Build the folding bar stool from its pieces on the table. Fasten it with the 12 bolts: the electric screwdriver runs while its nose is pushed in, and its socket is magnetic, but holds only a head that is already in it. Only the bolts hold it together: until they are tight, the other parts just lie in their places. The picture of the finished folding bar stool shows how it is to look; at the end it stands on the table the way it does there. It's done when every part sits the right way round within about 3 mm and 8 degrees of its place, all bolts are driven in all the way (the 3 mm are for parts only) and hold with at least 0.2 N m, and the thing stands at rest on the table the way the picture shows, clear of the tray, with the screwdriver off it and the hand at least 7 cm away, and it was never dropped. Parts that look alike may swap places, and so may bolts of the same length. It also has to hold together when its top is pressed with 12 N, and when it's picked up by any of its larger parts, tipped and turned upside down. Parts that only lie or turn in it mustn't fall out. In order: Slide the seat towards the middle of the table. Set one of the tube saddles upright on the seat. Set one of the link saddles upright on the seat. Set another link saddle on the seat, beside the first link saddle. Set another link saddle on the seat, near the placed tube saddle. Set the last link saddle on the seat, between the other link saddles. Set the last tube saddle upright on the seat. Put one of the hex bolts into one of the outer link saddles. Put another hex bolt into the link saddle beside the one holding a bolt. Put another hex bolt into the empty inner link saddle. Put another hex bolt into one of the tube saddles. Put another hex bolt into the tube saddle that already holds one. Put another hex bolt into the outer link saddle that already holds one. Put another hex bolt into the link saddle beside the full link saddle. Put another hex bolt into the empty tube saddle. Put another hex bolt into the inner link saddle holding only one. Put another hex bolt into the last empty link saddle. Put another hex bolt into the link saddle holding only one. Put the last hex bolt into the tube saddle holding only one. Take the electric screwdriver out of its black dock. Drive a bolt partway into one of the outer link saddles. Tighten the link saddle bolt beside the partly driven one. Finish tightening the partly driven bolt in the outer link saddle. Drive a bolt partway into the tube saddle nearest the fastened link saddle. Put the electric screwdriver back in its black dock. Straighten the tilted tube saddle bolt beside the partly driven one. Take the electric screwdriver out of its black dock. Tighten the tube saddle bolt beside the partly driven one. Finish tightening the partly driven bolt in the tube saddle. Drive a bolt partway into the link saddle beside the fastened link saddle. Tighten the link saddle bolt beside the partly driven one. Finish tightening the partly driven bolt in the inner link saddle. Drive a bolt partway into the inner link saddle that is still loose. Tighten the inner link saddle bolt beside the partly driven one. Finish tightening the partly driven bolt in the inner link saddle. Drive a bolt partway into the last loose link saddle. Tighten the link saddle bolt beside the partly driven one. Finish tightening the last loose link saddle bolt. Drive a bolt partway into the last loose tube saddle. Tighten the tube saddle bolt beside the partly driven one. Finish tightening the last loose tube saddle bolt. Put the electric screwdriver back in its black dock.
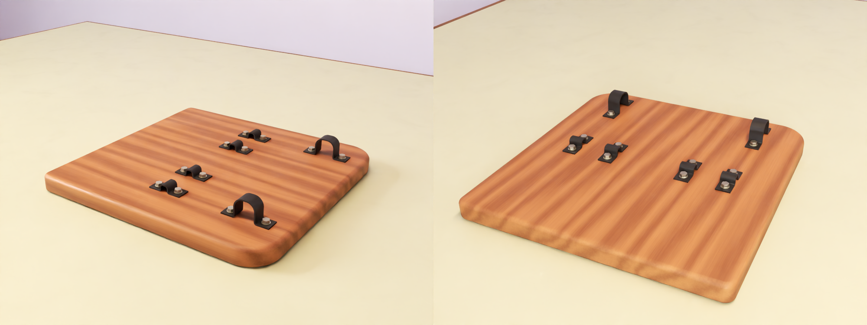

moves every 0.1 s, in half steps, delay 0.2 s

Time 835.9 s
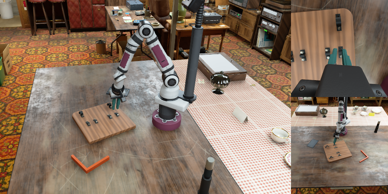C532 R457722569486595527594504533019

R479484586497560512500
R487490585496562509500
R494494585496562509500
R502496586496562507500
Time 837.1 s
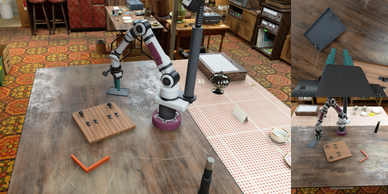C532 R457719622503599516552512415020

R543520573489560506500
R543524565490556506500
R541532554490548506500
R531538537493532503500
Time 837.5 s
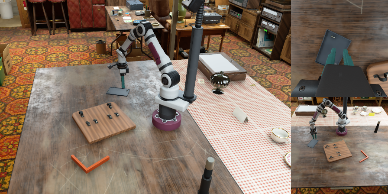C532 R466723638503600504511504401020

R516542520498516502500
R505530507
R502512500502502500500
hold
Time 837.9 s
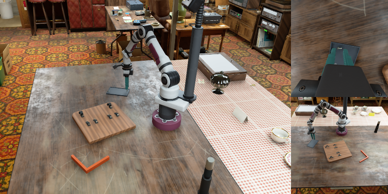C532 R471731644500600499491499400020

R500500500
hold
hold
hold
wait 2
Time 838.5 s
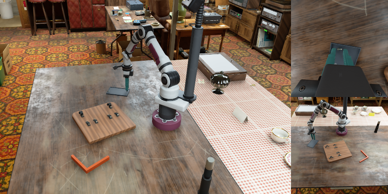C532 R471732644500600500491500400020

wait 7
R500506500
R500512500
R500514500
R500514500
R500516498
R500516498
